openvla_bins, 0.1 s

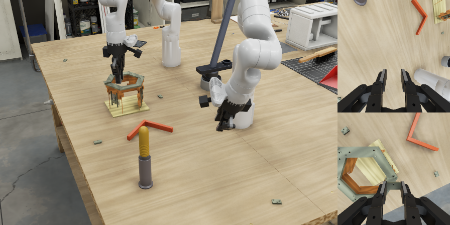R -197 -145 1505, 0 87 49, -13 49 -86, 28. L 160 27 1168, -19 54 82, -6 -84 54, 30. Camera 827, 0 -86 -51

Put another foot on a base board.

127 131 129 128 128 128 55 141 140 123 119 132 126 89
